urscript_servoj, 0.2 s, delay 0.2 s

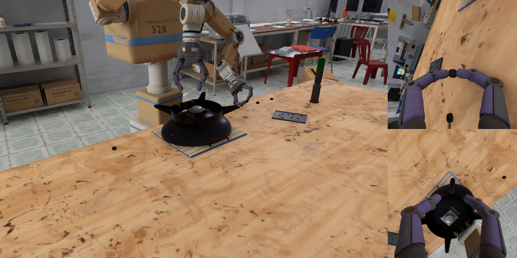R joints 118 15 -123 87 -75 17 -57, 465 -248 237, 12 -19 -97, -83 -56 1, 46, tips 0 -31 146, 0 31 147. L joints 28 51 -100 102 48 -16 81, 404 224 38, 84 -40 -37, -51 -36 -78, 12, tips 0 15 130, 0 -14 130. Torso joints 516. Base. Camera 1138 -950 542, -61 66 -43, 73 68 0
servoj([2.0664, 0.2655, -2.1388, 1.5228, -1.3011, 0.2930, -0.9909]) # right
rq_move(162) # right
set_thumb([0.000, -0.031, 0.146]) # right
set_index([0.000, 0.031, 0.147]) # right
servoj([0.4961, 0.8968, -1.7507, 1.7723, 0.8318, -0.2734, 1.4201]) # left
rq_move(230) # left
set_thumb([0.000, 0.015, 0.130]) # left
set_index([0.000, -0.014, 0.130]) # left
set_torso([0.516])
set_base([0.000, 0.000, 0.0000])

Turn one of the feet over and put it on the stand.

servoj([2.0678, 0.2659, -2.1383, 1.5229, -1.3018, 0.2942, -0.9914]) # right
servoj([0.6395, 0.9369, -1.8646, 1.8702, 0.7669, -0.4064, 0.7854]) # left
rq_move(255) # left
set_thumb([0.000, 0.014, 0.129]) # left
set_index([0.000, -0.012, 0.129]) # left
